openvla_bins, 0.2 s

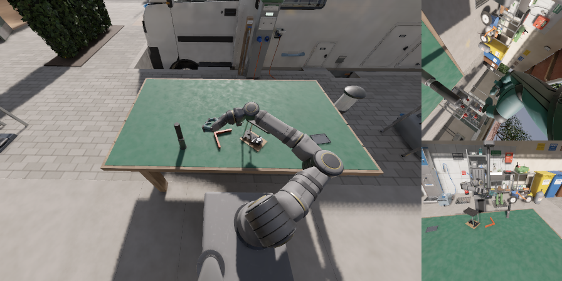R -32 -79 656, -80 -22 56, -52 72 -46, 2, tips 14 29 91, 15 50 91, 5 37 62. Base. Head 1 55. Camera 798, 0 -58 -82

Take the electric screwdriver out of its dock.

128 128 128 128 128 128 6 128 128 128 128 128 128 128 128 128 126 135 128 128 128
